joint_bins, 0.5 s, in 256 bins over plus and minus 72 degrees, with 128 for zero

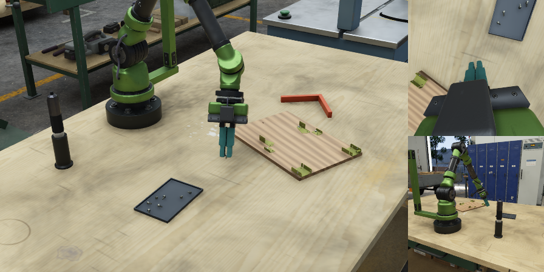R joints -3 25 -6 117 -49 36 84, 412 -104 822, 20 -39 -90, -89 -46 1, 6. Camera 1064 -1059 1503, -53 70 -48, 80 59 -2

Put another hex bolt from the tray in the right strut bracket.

145 137 164 109 156 146 57 0
